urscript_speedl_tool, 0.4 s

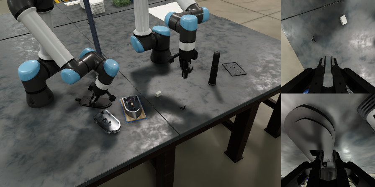R -305 835 999, -49 86 12, -25 -1 -97, 24. L 193 694 1033, 0 100 0, -25 0 97, 14. Camera 865, -3 62 78, 100 5 0

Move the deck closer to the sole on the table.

speedl(in_tool([0.000, 0.000, 0.000, 0.00, 0.00, 0.00]), a=5) # right
rq_move(152) # right
speedl(in_tool([-0.016, -0.009, -0.002, -0.03, 0.06, 0.02]), a=5) # left
rq_move(215) # left
